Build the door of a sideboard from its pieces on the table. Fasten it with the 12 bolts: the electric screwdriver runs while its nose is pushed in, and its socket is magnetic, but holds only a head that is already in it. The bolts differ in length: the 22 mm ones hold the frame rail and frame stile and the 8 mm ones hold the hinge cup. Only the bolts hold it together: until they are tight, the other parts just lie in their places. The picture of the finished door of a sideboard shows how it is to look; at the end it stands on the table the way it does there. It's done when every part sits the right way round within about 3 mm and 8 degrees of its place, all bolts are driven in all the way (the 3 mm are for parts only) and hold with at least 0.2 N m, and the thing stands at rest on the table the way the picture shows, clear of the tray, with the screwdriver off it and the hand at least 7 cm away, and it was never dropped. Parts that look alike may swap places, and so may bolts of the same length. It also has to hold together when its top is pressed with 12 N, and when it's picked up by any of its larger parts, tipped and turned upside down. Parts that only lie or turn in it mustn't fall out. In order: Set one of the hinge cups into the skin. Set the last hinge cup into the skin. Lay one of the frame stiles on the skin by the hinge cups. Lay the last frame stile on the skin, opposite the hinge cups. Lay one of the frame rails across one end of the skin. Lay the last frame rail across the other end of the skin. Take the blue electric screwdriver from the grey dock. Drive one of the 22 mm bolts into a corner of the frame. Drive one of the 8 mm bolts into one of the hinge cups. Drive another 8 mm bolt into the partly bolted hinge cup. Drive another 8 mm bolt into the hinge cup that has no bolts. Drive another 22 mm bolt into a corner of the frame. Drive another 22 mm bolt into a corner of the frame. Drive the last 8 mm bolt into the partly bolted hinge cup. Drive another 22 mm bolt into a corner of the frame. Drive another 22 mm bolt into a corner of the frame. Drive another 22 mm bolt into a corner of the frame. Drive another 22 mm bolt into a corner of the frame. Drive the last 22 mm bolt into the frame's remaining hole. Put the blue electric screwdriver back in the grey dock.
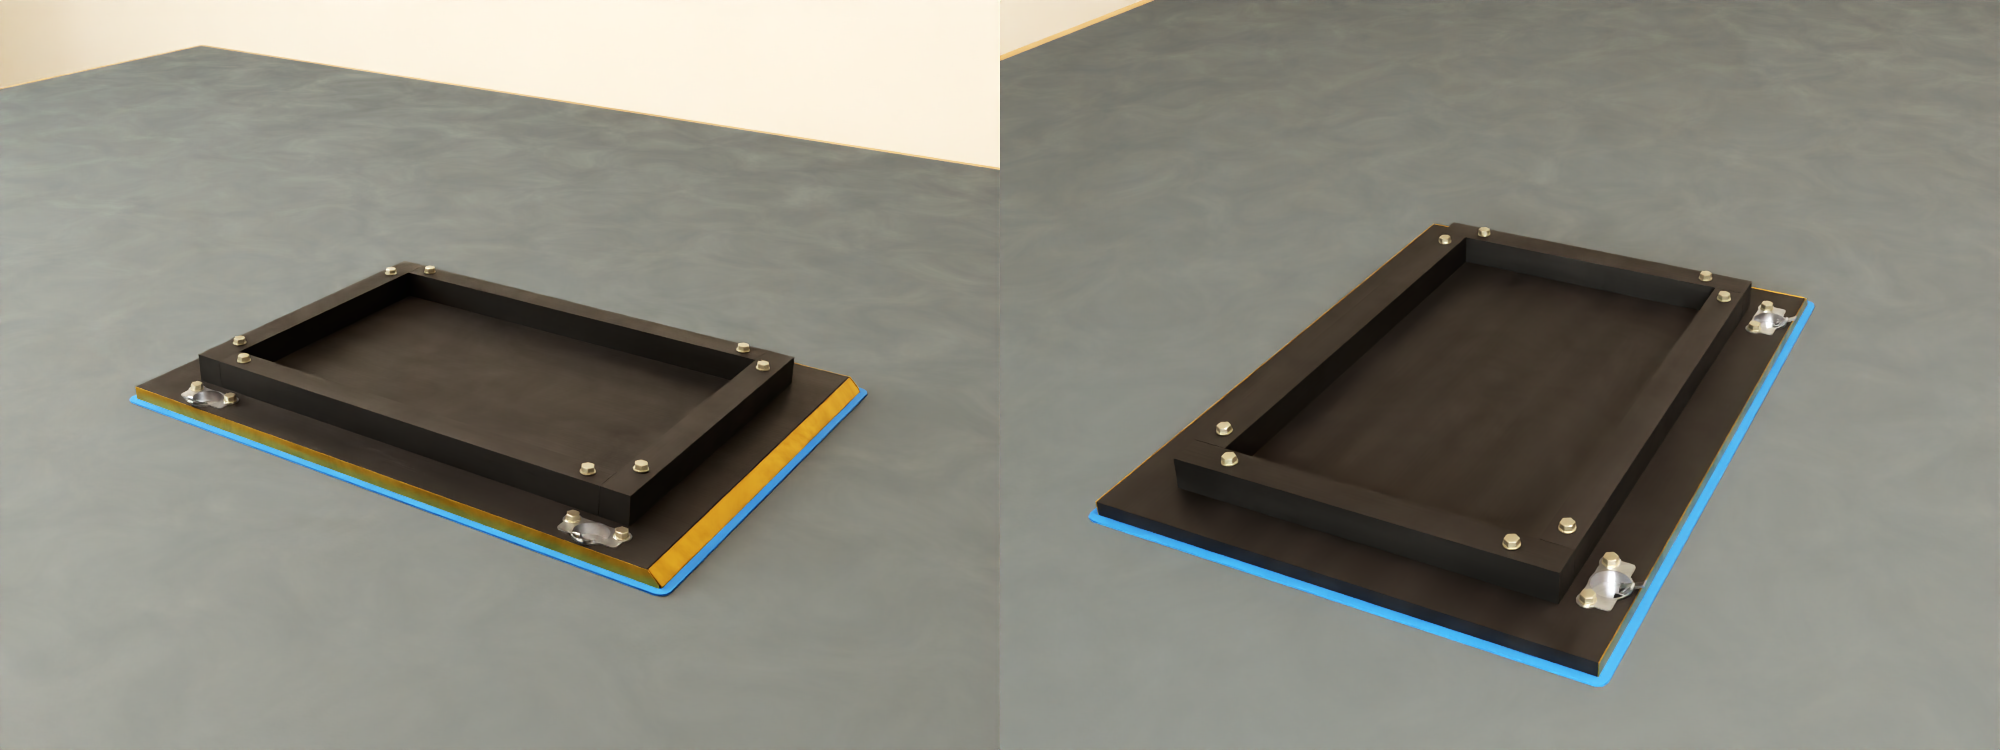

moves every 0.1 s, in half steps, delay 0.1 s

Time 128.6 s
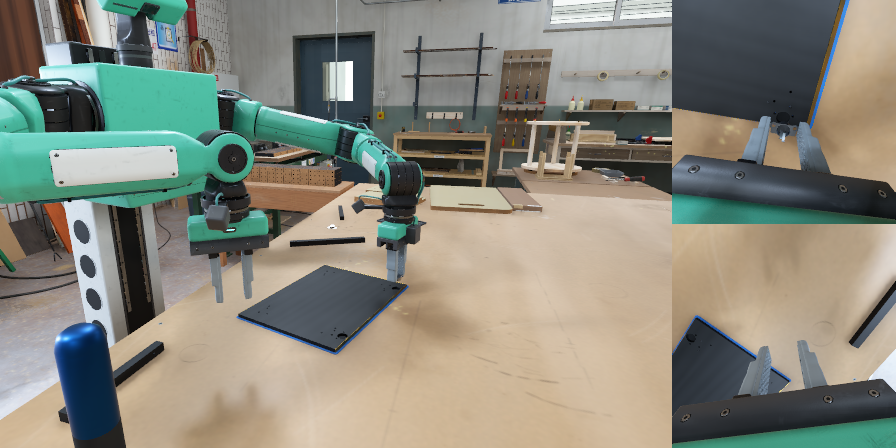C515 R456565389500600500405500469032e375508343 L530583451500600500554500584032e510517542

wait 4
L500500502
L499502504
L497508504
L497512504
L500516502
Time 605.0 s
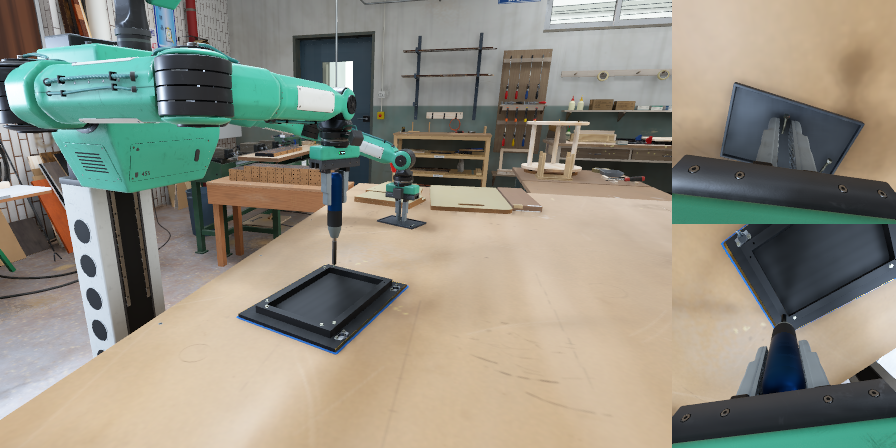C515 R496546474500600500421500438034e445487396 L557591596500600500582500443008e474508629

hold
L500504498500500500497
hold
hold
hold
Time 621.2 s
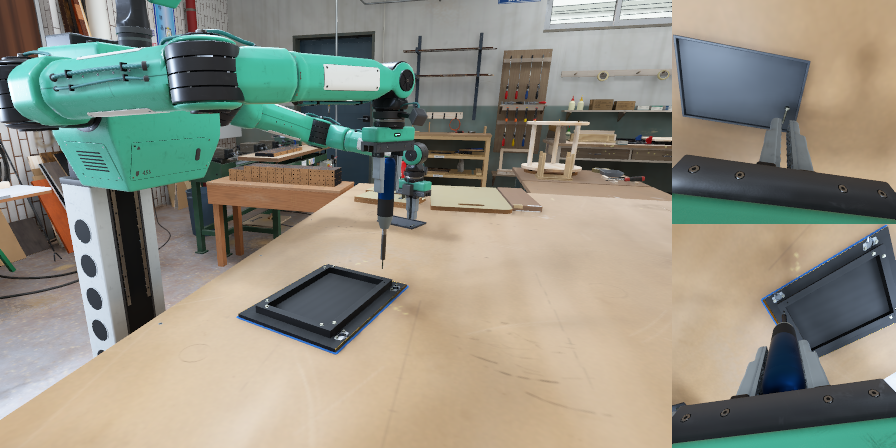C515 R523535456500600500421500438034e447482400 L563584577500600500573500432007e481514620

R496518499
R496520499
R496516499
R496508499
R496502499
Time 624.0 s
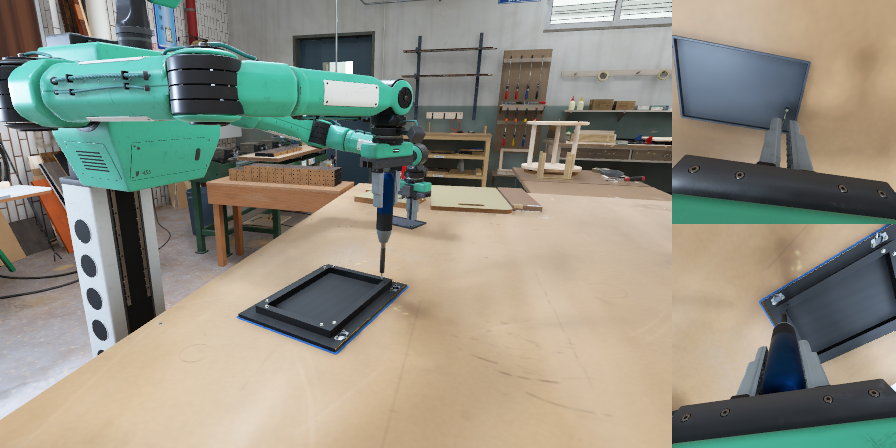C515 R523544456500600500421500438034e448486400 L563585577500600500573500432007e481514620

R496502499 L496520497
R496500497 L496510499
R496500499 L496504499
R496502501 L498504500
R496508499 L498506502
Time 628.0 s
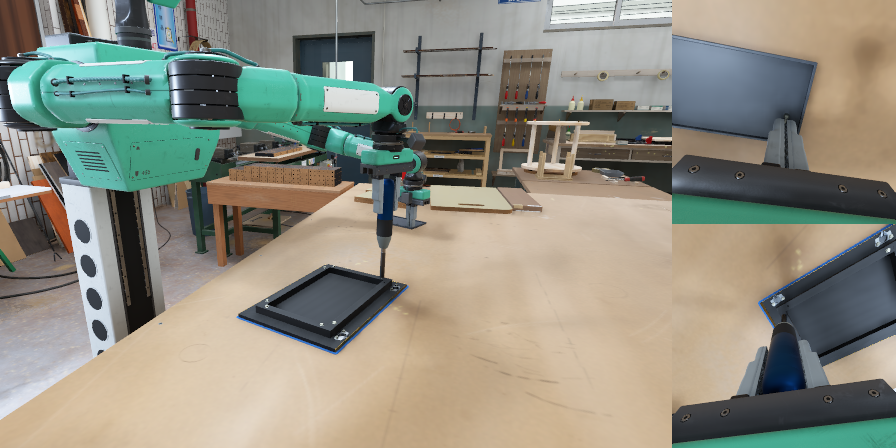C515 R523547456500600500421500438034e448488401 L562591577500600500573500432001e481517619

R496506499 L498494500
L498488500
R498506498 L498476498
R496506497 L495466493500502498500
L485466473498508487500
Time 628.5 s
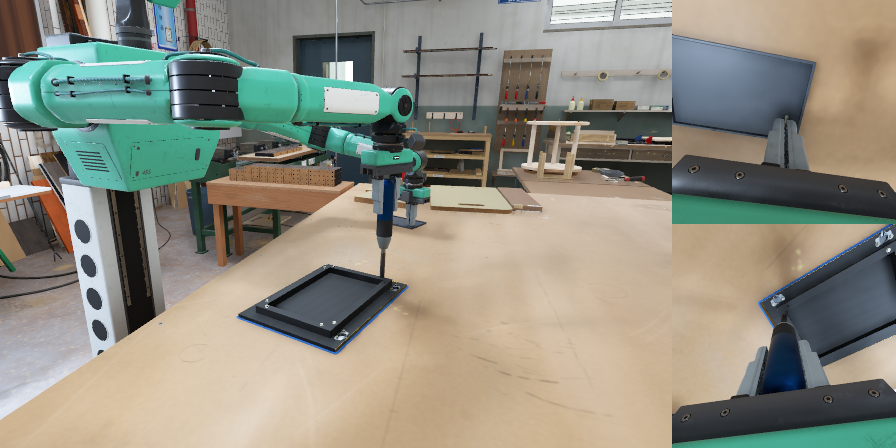C515 R523547456500600500421499438034e448488401 L562589577500600500573500432002e481516620

L474472448497516475500e480474529
R496506499 L463480431496522467500
L457486420497526463500
L454492413498528459500
L455492411500526457500
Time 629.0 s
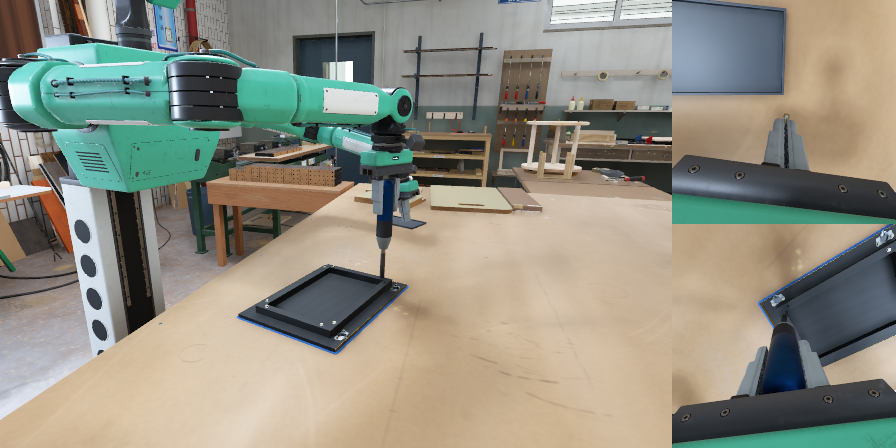C515 R523547456500600500421500438034e448488400 L555582563524597496559483421002e475509627

L456490412502526458500
L458488412504526458500
L458488414506524458500
R498506500 L456488416509522457500
L456486416511522455500
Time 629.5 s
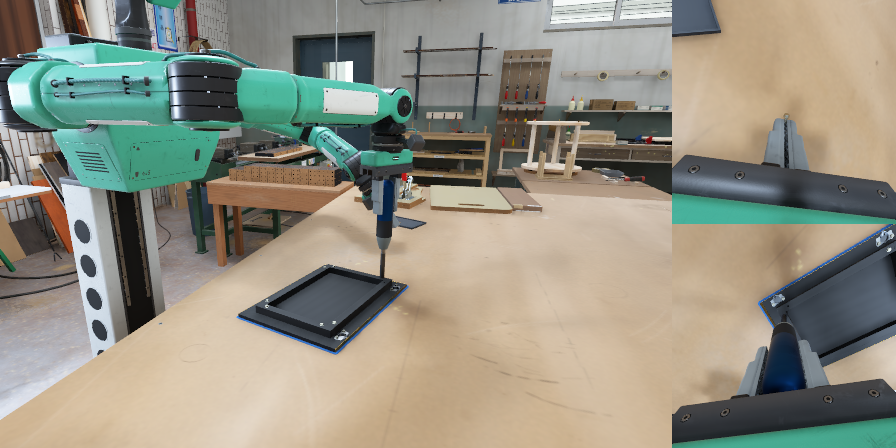C515 R523547456500600500421500438034e448488401 L543580539558580488527467409002e473513627

L454484415511520453500
L452482415513516454500
L452482415515516454500
R496506497 L454484413515514454500
L456484414515512454500
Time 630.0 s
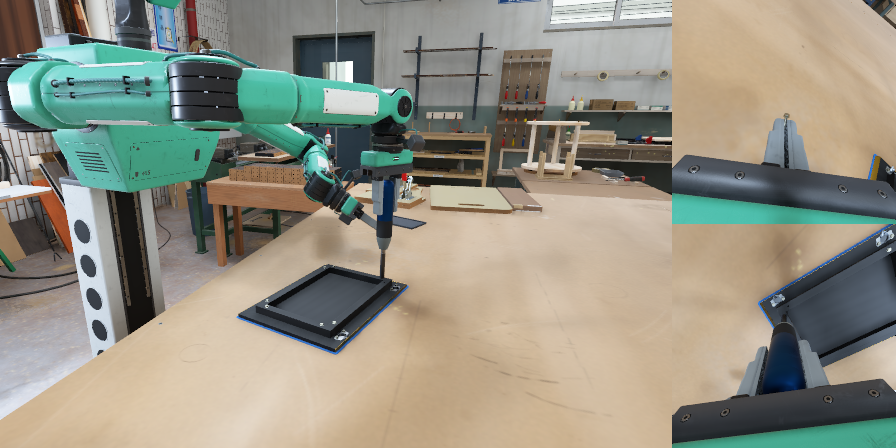C515 R523547456500600500421499438034e448488401 L529576515584551482496473404002e475533616

L454486413518510453500
L454486415519508455500e505570415
L458486426516504460500
R496508499 L465486442513504468500
L473490460509502477500
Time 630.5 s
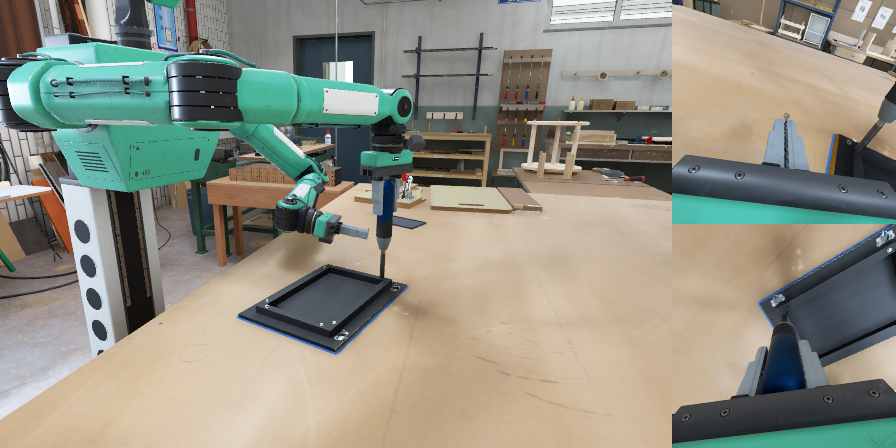C515 R523547456500600500421500438035e448488401 L517572493597516480481493402002e476553595

R498506500 L485492475507502485500
L494496489
L497498495500500498500
L498498500
hold
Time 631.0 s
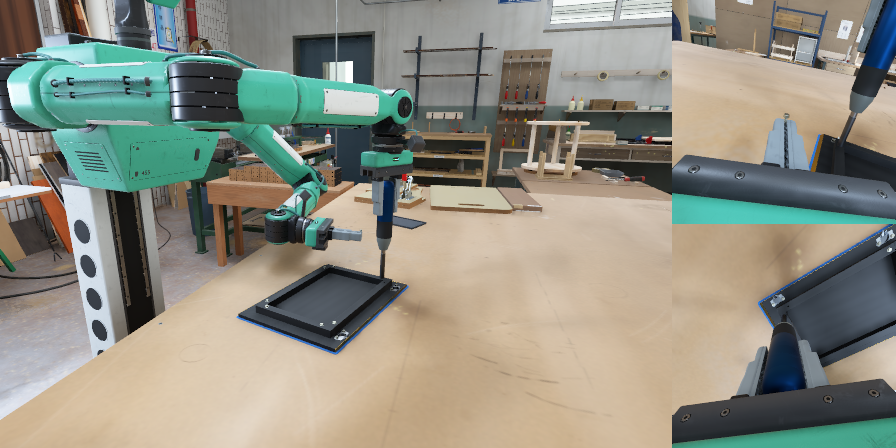C515 R523548456500600500421499438035e448488401 L513571487598505479479500402002e475557589

hold
R496508499
hold
hold
hold
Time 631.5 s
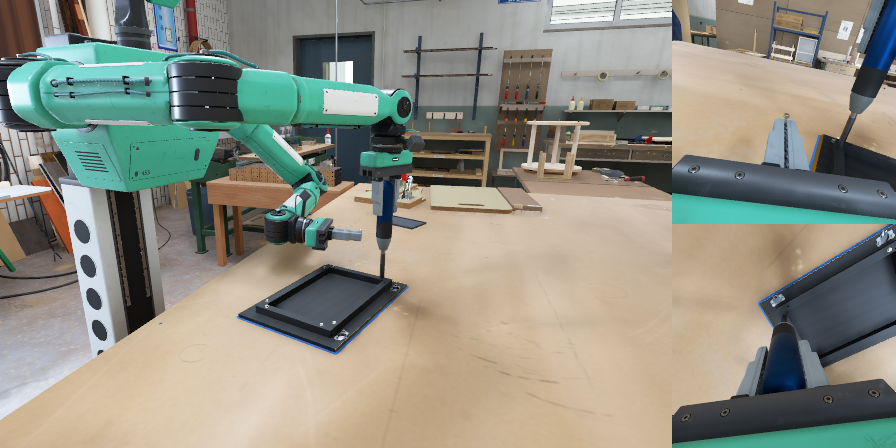C515 R523548456500600499421500438035e448488401 L513571487598505479479500402002e475557589

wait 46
R496504497
R496500497
R496490497
R498478500
R495464505
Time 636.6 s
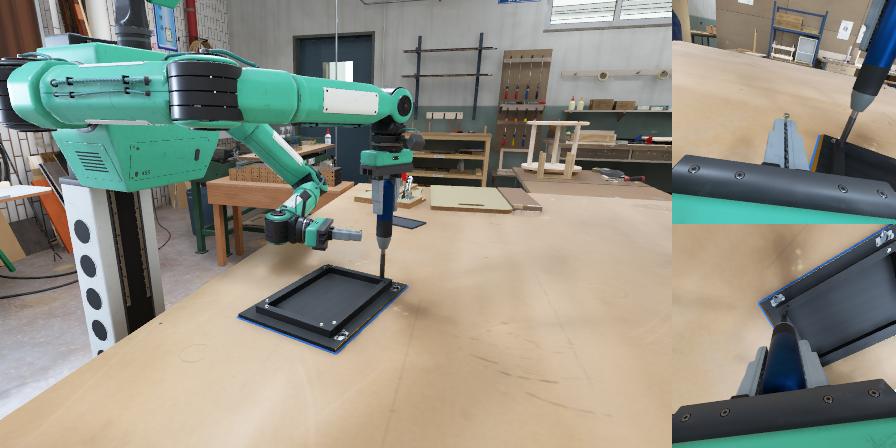C515 R523547456500600500421500438035e448488401 L513571487598505479479500402002e475557589

R491448515
R485442534
R476442558
R473442576
R472446580
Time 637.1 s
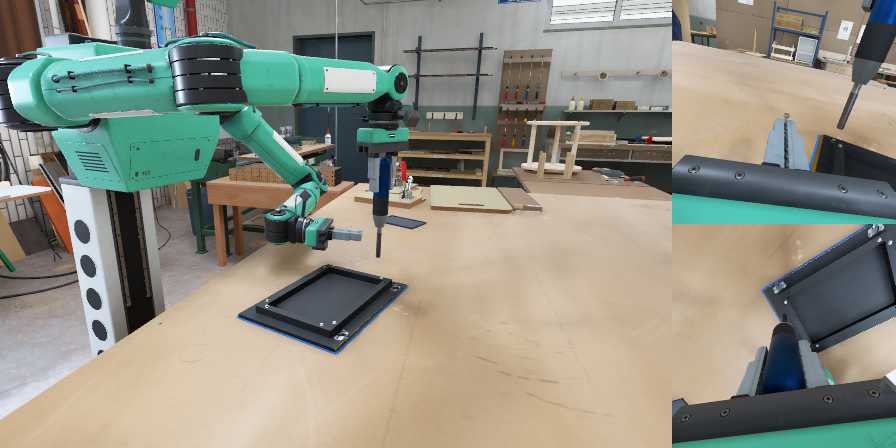C515 R521535464500600500421500438035e449481404 L513571487598505479479500402002e475557589

R470446578
R469450575
R474468558
R483492533
R491508513
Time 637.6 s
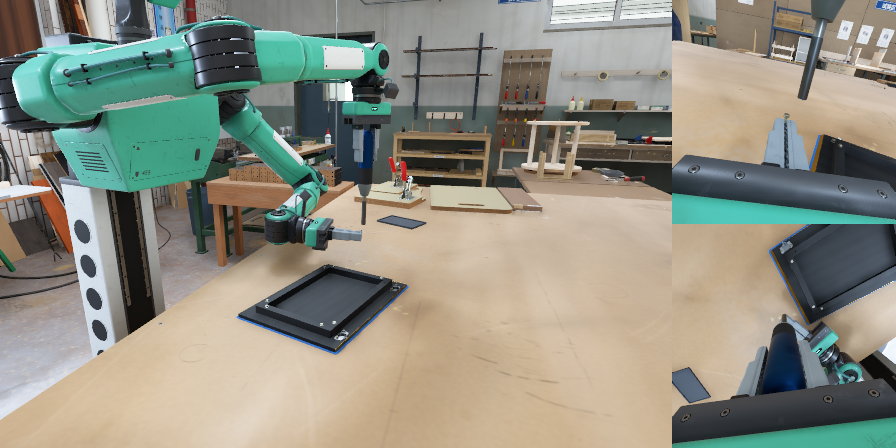C515 R514523484500600500421499438035e452475415 L513571487598505479479500402002e475557589

R496512501
R496508499
hold
hold
hold
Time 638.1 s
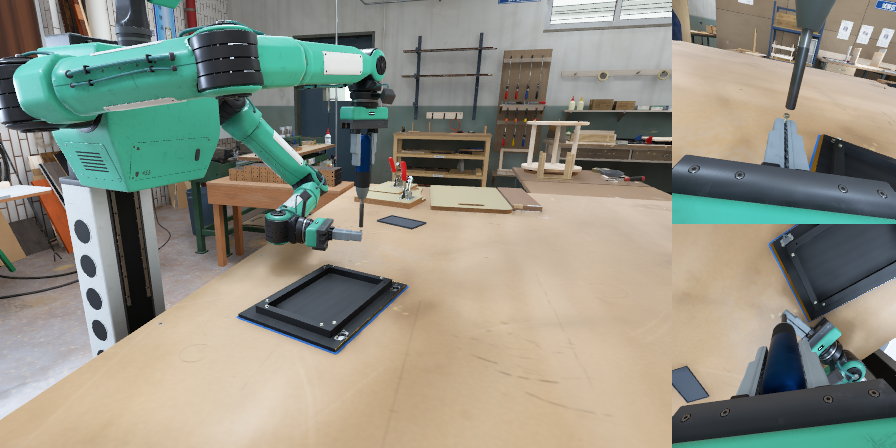C515 R513526486500600500421500438035e452476416 L513571487598505479479500402002e475557589

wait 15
R496498501
R497502504
R498504502
R496502499
R496502499
R496506499
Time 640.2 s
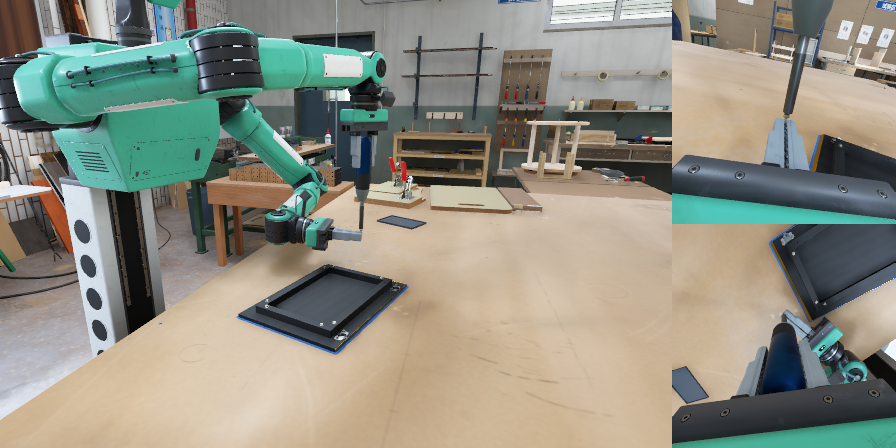C515 R513527487500600500421500438035e452477416 L513571487598505479479500402002e475557589

R498510500
R498514500
R496516499
R496512499
hold
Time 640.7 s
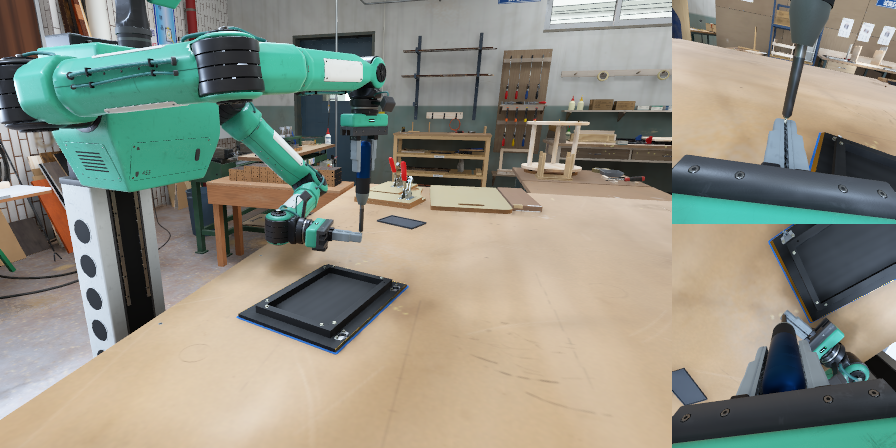C515 R513530487500600500421500438035e452478416 L513572487598506479479500402001e475557589

hold
R496504499
R496496497
R496492497
hold
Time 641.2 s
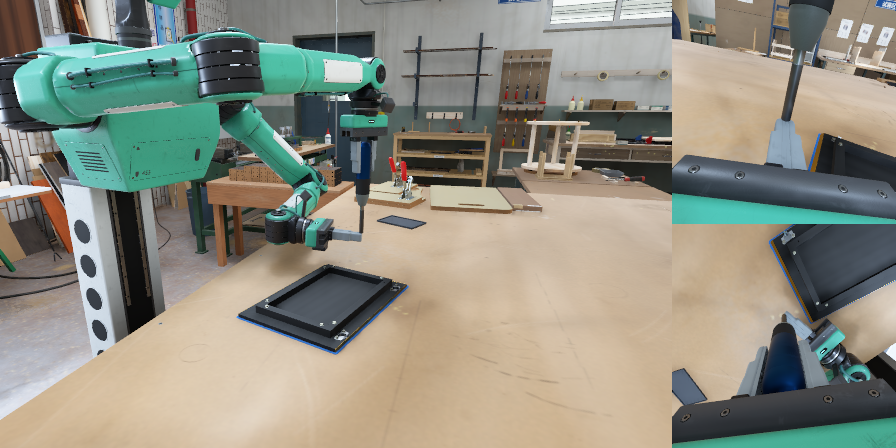C515 R513530487500600500421500438034e452478416 L513571487598505479479500402000e475557589

R496498499
hold
hold
hold
hold
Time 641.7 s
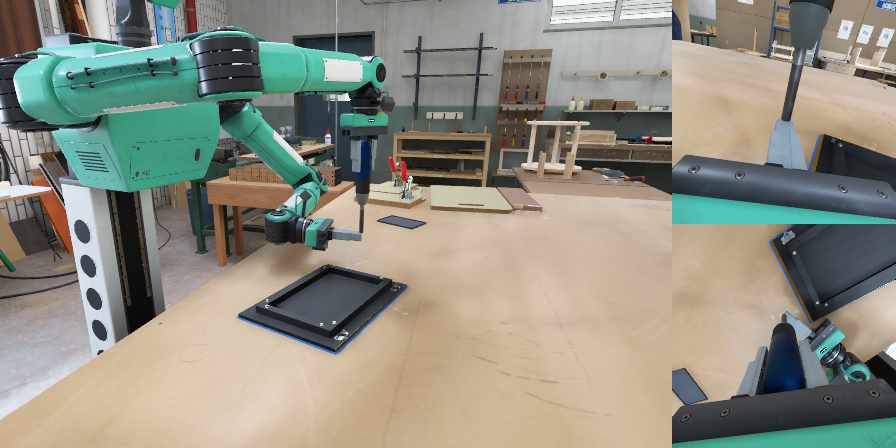C515 R513529487500600500421500438034e452478416 L513571487598505479479500402000e475557589

hold
L498498500500500498514
L498498500500500498512
L496496499500500500500
hold
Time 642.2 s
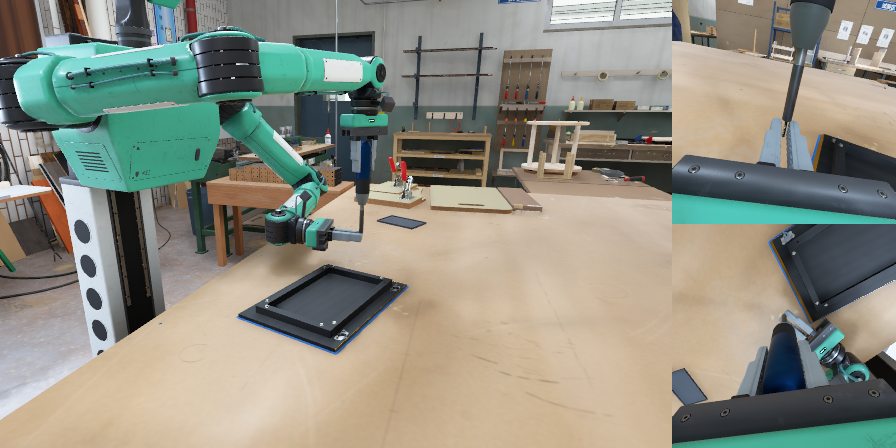C515 R513530486500600499421499438034e452478416 L513571487598504479479500402012e475557589

hold
L492498500
R498496500 L484496501
R500492498 L475494503
R503490496 L472494509499500506500
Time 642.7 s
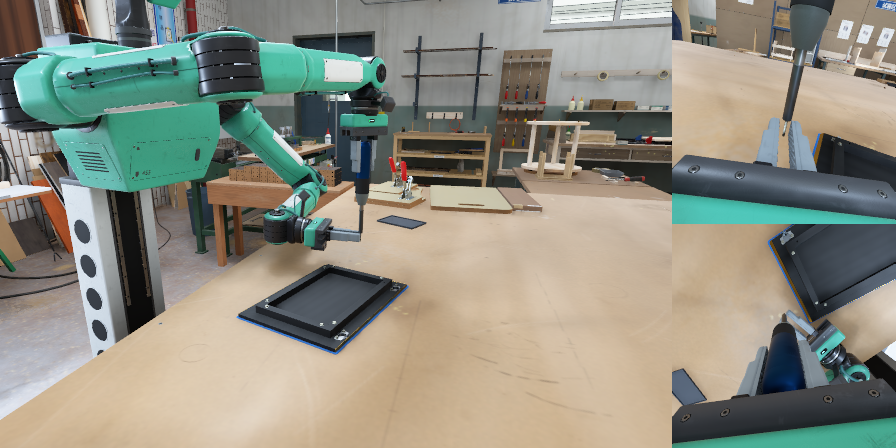C515 R513529487499600500421499438034e452478416 L512571487598505479479500402012e475558589

R507486487 L483494513496498528500
R512488470 L495492513494496548500e512482513
R516494442 L504488513493494558500
R516502418 L507486514492492560500
R518504408 L507484514494492560500
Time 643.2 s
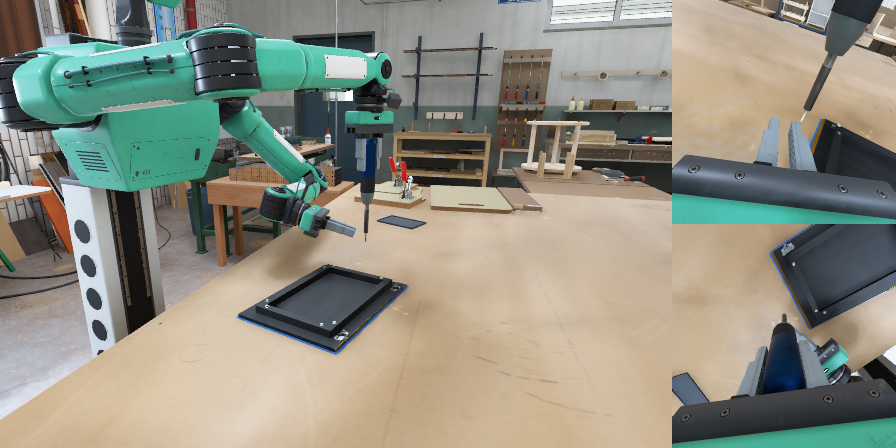C515 R516528480500600500421500438034e451478413 L509569491592534481483491402012e476555592

R522504411 L505482515496490560500
R524502413 L503482517496486560500
R521502416 L501480516496486560500
R513508433 L501480515500484561500
R506516458 L499480516502484560500e536476475
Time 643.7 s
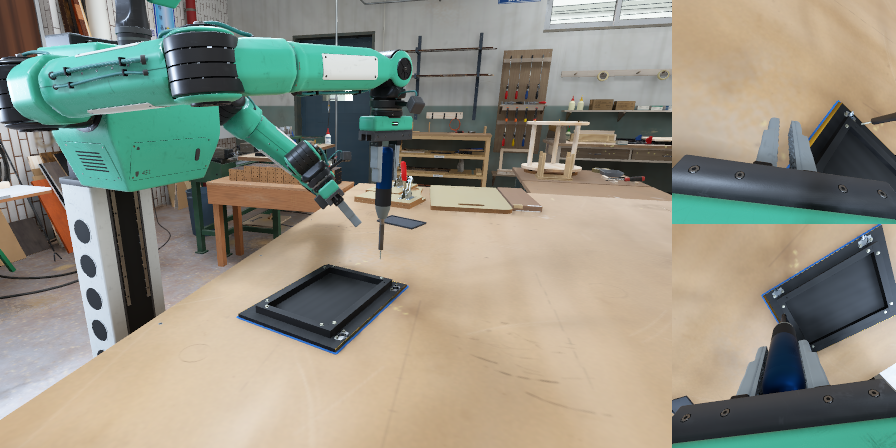C515 R523530455500600500421500438034e447479400 L512565495560579487503482402012e481550590

R501518484 L498478518503482558500e547450489
R498514498 L500476518505482556500e551432498
R498506502 L499478516507484548500e543436498
R496502499 L498482512505486538500e533448500
R496498499 L497488505503492527500e522464500
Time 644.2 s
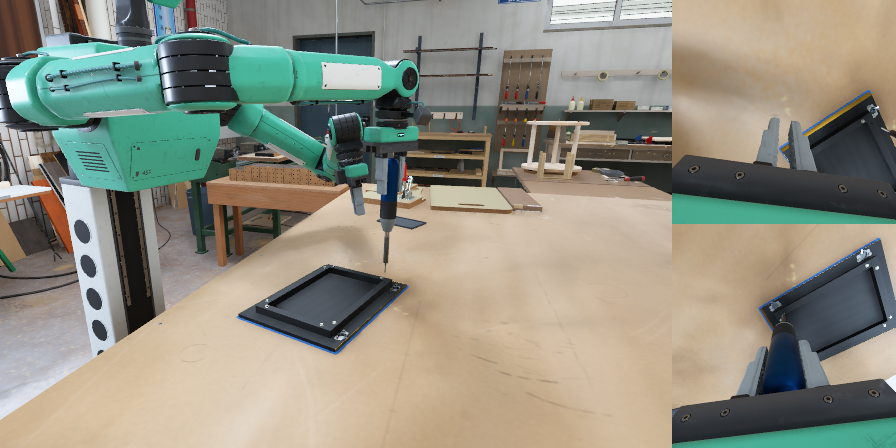C515 R524535450500600500421500438034e446482398 L513559500514599497526494404012e493537587

L495492503503496517500
hold
L498496500
hold
hold
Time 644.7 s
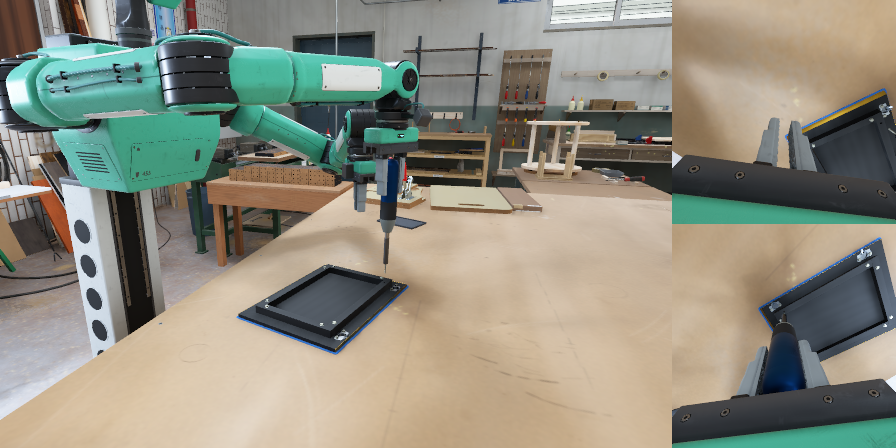C515 R524536450500600500421500438034e446482398 L513558501500600500530500405012e496532587

hold
L496498499
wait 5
R496500499
R496510499
R498516500
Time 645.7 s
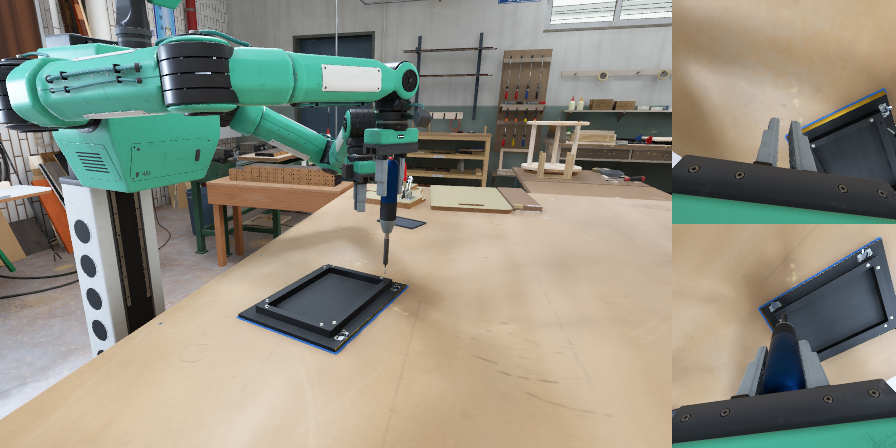C515 R524536450500600500421500438034e446482398 L512558501500600500530500405012e496532587

R498518502
R498514502
R496506499
R496500499
R496498499
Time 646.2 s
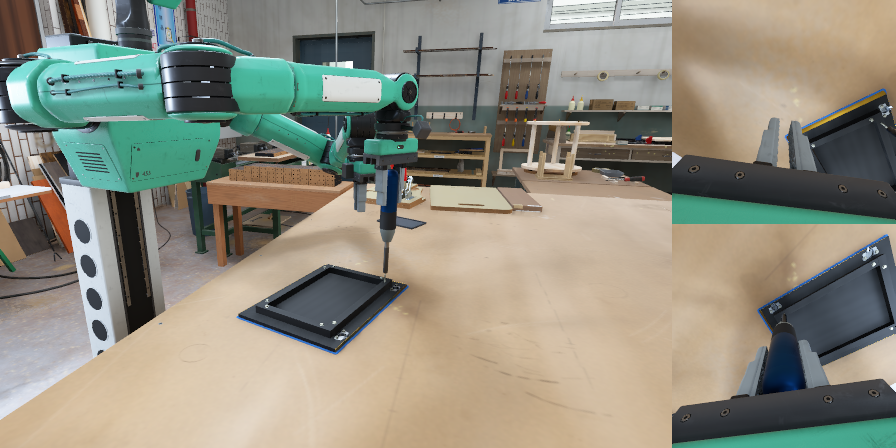C515 R524541450500600500421500438034e446485398 L512558501500600500530500405012e496532587

R496498497
R498498498
R498498500
R496498499
hold
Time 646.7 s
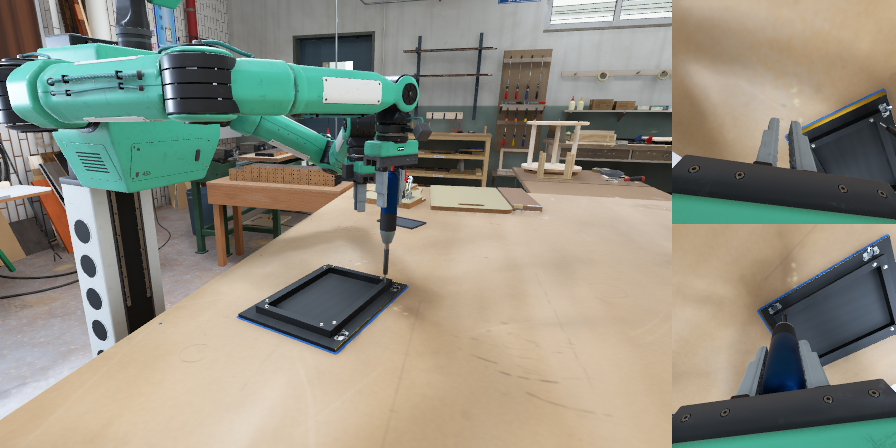C515 R524542450499600500421499438034e446486398 L512558501500600500530500405012e496532587

R496498499
hold
R496496499
hold
hold
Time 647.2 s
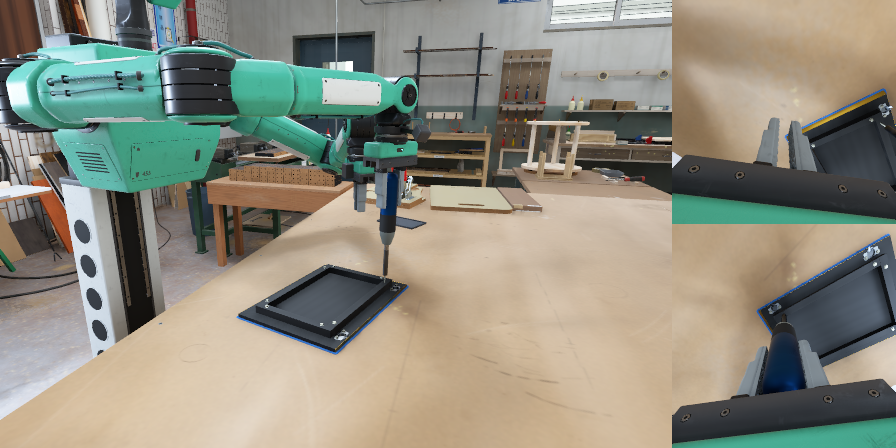C515 R524542450500600500421500438034e446486398 L512558501500600500530500405012e496532587

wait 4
R496498499
R496506499
R496508499
R498506498
R498502498
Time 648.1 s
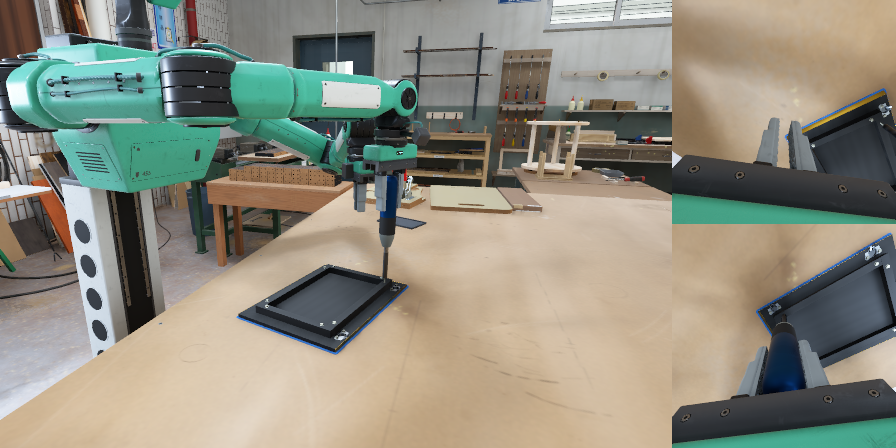C515 R524544450500600500421500438034e446487397 L512558501500600500530500405012e496532587

R498500500
R498500500
R496502499
R496506497
R496512497
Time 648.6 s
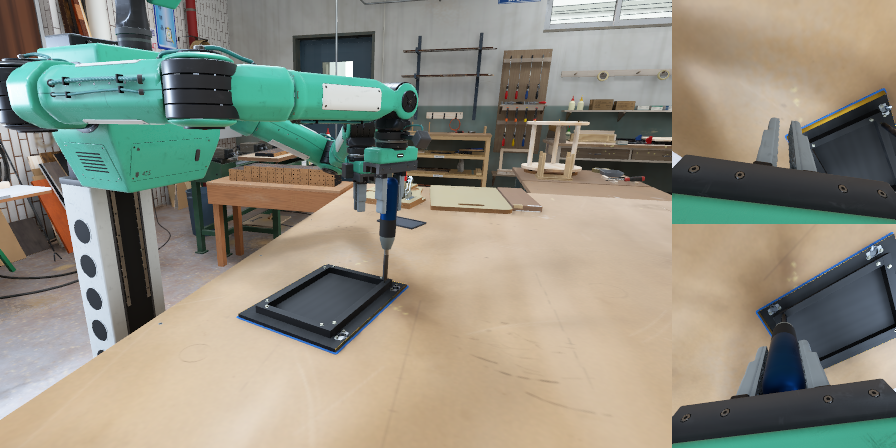C515 R524545450499600500421500438034e446487398 L512557501500600500530500405012e496532587

R496512497
hold
hold
hold
hold
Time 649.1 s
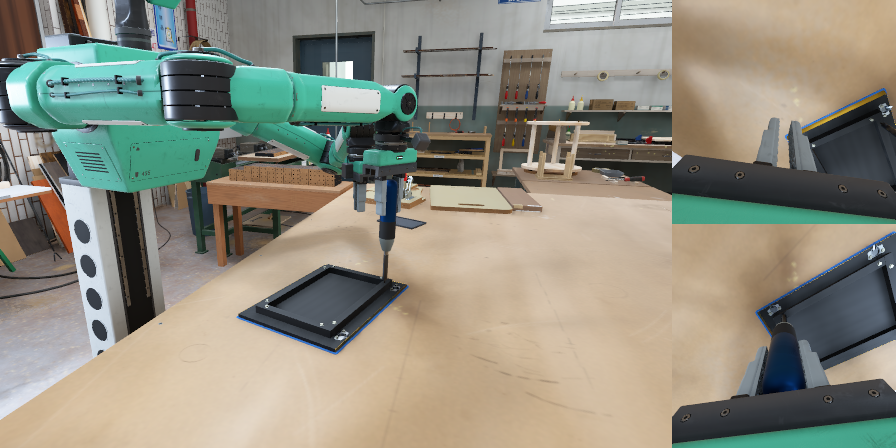C515 R524546450500600500421500438034e446488398 L512558501500600500530500405012e496532587

hold
hold
hold
hold
hold
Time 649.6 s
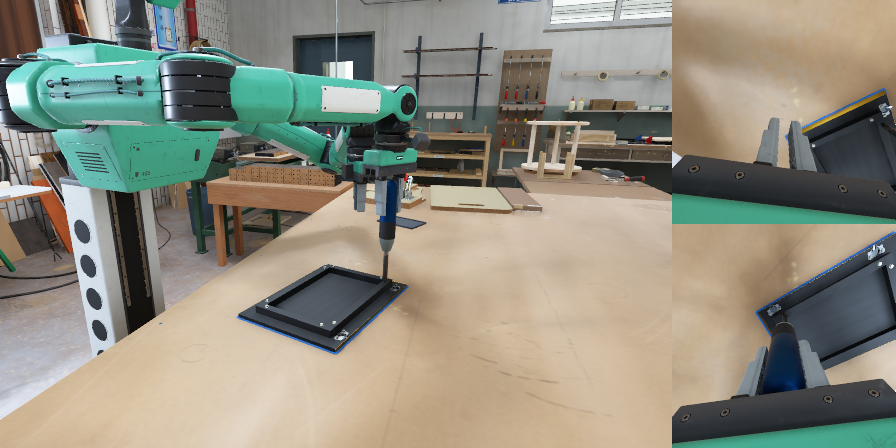C515 R524546450500600500421500438034e446488398 L512558501500600500530500405012e496532587

hold
hold
hold
hold
hold
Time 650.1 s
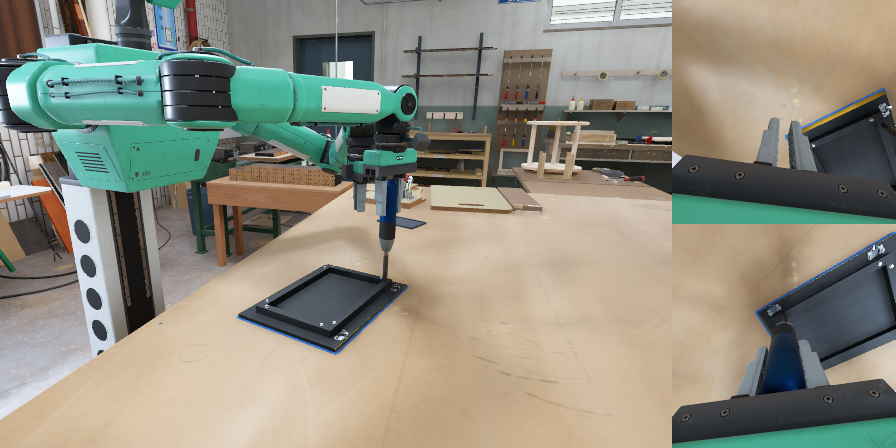C515 R524546450500600500421500438034e446488398 L512558501500600500530500405012e496532587

hold
hold
hold
hold
R498506500
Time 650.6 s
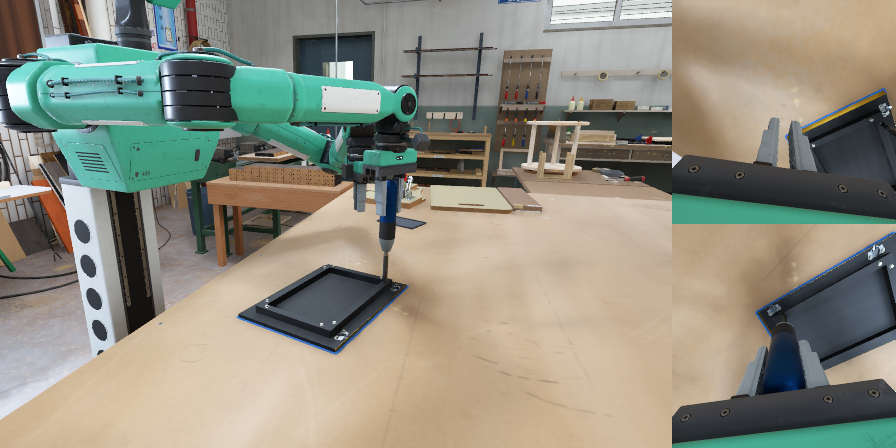C515 R524546450500600500421500438034e446488398 L512558501500600500530500405012e496532587

hold
R496506499
hold
R496506497
hold
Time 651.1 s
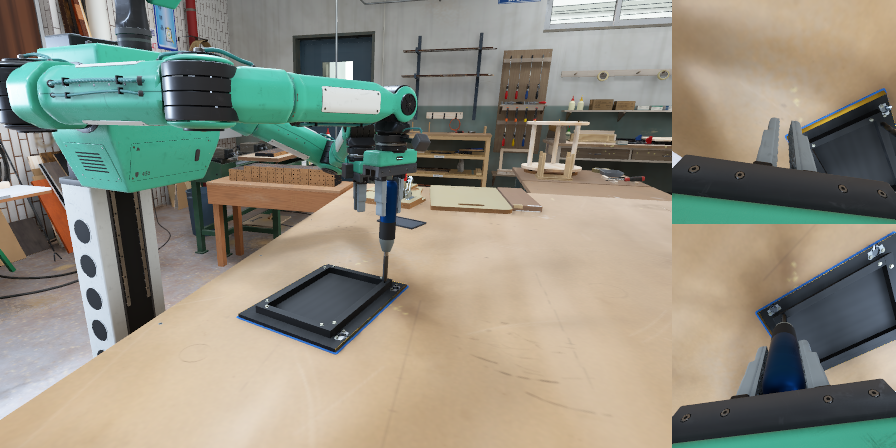C515 R524546450500600500421500438034e446488398 L512558501500600500530500405012e496532587

hold
R498508498
hold
hold
R496506499
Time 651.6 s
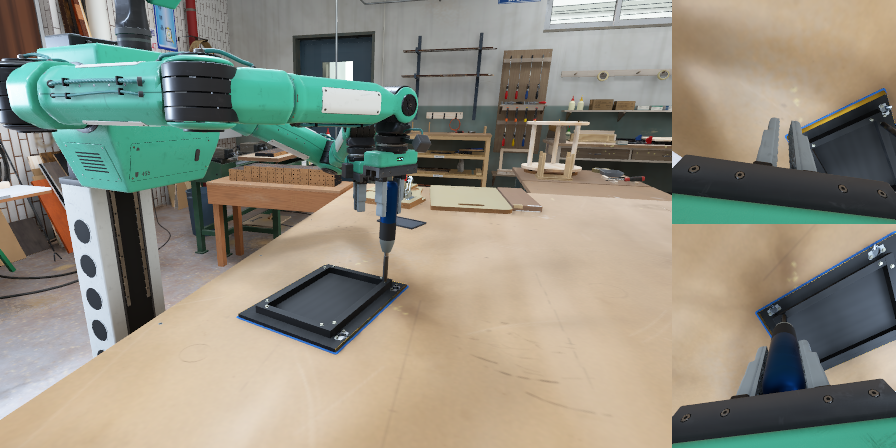C515 R524547450499600500421500438034e447488398 L512557501500600500530500405012e496532587

hold
hold
hold
hold
hold
